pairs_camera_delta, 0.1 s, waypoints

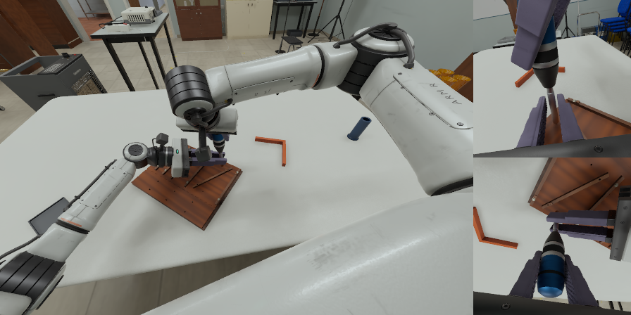R -54 -67 495, 6 11 99, -99 -7 7, 37. L -52 2 562, 91 3 42, 26 75 -61, 20. Base. Head -20 50. Camera 496, 0 -64 -77

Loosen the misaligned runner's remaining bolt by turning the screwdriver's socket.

R: position x=+0 y=+0 z=+0 rotation rx=+0.0 ry=-0.1 rz=+0.1 grip=-10 | L: position x=-1 y=+1 z=+0 rotation rx=+0.0 ry=+5.5 rz=+6.5 | base forward=+0 left=+0 turn_left=+0.0 | head pan=+0.2 tilt=+0.1
